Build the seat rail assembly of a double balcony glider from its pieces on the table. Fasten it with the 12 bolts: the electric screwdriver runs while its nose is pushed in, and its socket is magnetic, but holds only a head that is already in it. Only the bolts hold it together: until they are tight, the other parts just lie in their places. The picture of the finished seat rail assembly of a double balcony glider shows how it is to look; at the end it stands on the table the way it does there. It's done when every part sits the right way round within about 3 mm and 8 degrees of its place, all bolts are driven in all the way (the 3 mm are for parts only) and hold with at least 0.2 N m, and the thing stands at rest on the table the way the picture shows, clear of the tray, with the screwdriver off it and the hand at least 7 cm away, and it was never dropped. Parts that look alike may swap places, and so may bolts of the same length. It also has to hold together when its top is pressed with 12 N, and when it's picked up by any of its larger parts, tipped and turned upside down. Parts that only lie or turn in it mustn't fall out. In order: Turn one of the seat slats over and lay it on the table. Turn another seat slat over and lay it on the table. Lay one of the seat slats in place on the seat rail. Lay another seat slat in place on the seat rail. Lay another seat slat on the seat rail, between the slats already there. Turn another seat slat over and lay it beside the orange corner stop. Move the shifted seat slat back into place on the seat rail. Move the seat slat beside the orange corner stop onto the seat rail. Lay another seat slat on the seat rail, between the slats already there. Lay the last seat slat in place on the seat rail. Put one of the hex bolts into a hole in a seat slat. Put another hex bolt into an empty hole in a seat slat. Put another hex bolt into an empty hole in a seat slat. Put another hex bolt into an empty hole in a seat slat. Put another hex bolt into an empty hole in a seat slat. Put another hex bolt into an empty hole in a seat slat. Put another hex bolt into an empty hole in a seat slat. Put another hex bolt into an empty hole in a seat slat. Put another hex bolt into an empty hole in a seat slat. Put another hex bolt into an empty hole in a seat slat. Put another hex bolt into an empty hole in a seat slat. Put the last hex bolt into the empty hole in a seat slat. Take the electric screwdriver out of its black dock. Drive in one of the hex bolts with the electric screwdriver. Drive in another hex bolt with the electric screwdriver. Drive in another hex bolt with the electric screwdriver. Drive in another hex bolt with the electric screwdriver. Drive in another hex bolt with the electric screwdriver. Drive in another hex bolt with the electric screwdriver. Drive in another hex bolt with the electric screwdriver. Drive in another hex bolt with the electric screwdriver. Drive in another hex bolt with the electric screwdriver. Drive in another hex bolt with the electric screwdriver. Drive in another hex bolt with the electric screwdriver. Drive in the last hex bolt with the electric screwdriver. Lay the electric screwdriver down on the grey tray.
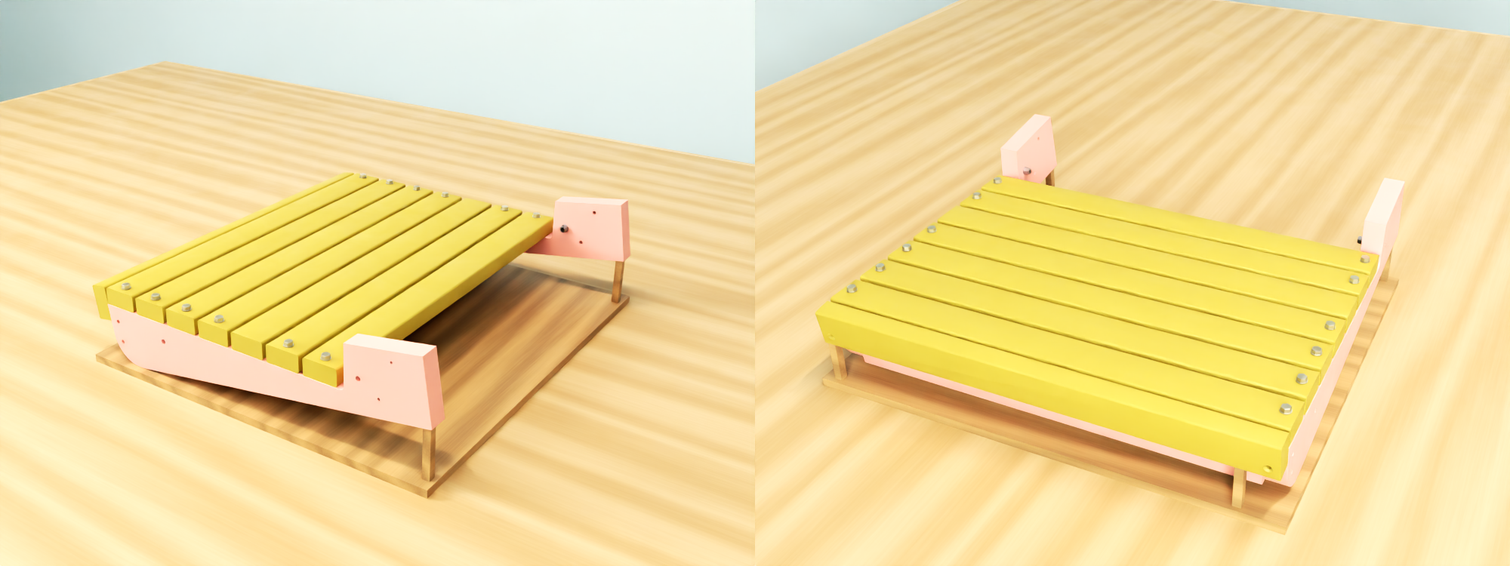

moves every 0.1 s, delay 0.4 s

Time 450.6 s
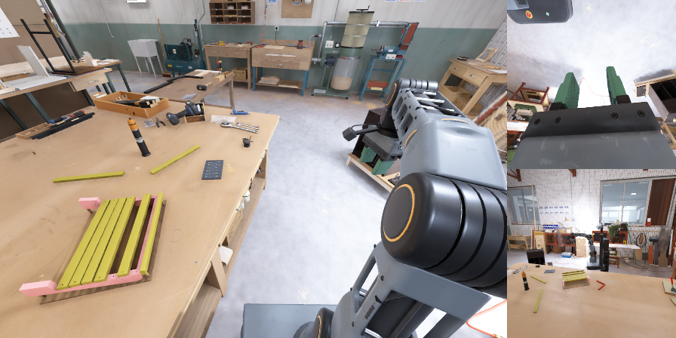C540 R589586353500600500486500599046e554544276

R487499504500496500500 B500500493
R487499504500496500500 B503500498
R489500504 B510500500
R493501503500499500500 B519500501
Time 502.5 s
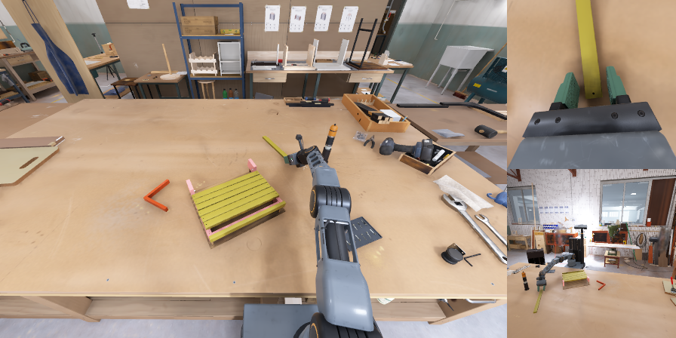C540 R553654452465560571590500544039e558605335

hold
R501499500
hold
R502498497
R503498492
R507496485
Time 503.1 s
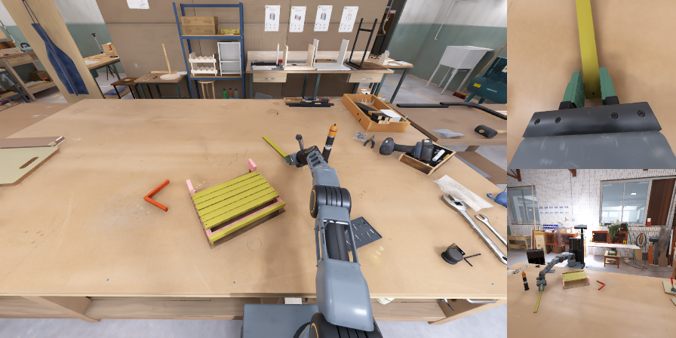C540 R553654452465560571590500544026e558605335

R510496480
R513497475
R515499470
R517499467
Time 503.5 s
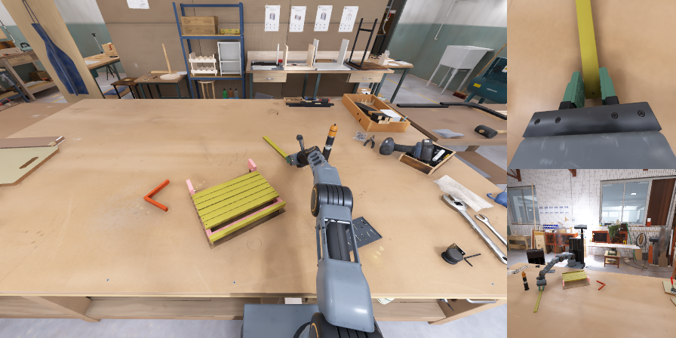C540 R555653450465561571590500544026e559598333

R518499467
R519500467
R518500467
R517500467
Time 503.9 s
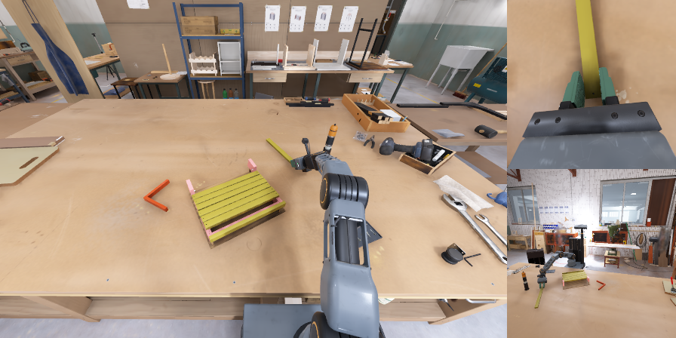C540 R560652440465560571590500544026e561587329

R517499467
R517498467
R516498467
R516499468
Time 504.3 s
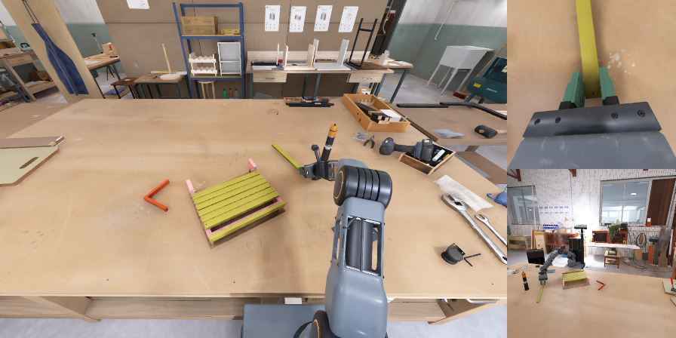C540 R568652423465560571590500544026e565574320

R517499468
R517499468
R516500467
R515501469
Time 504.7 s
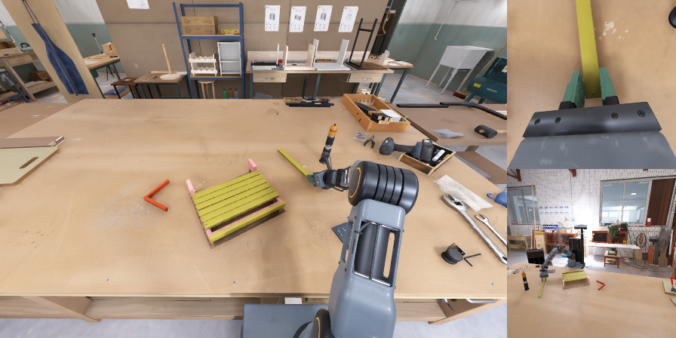C540 R575652409465561571590500544026e568567312

R514501473
R512502479
R509502484
R505502490
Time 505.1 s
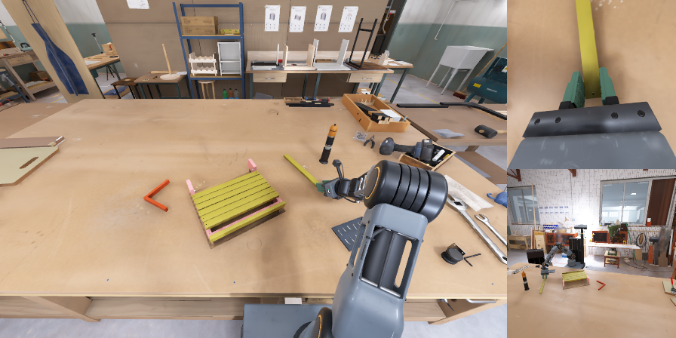C540 R582652394465561571590500544026e571562305

hold
hold
R500500500
hold
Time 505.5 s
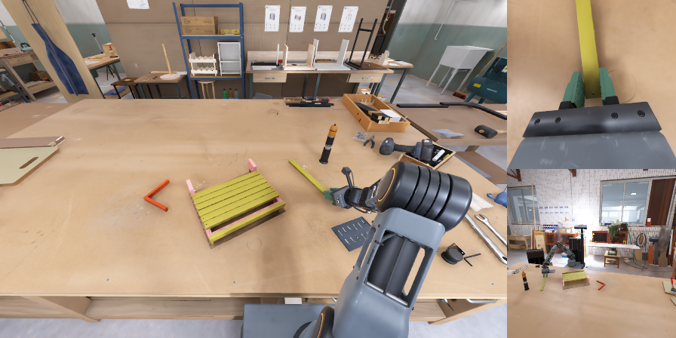C540 R587653386465561571590500544026e573560302

R500499500501500501500
R500499500
hold
hold
hold
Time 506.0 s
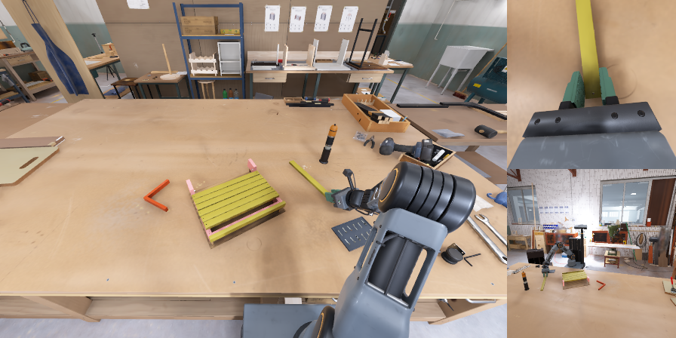C540 R587653385464561571590500544026e574560302

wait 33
R500500500500500500520
hold
hold
hold
hold
hold
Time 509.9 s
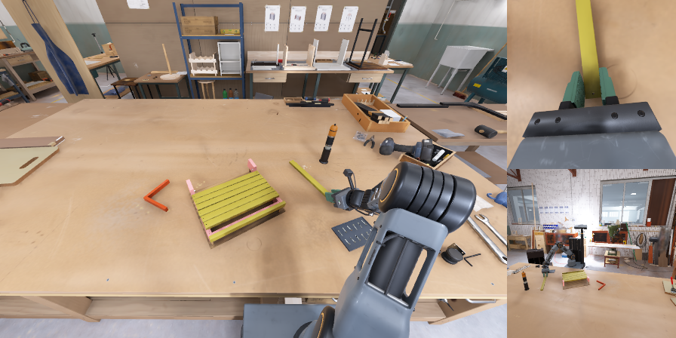C540 R587653385464560571590501544026e574560302

R500499500
R500497500
R500494500
R500489500
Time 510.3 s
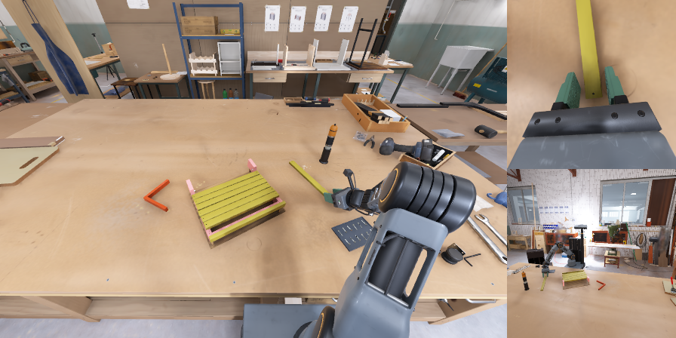C540 R587653385464560571590501544046e574560302

R501483499499500499500
R502478496498499499500
R504475493497499498500
R506474491496500498500
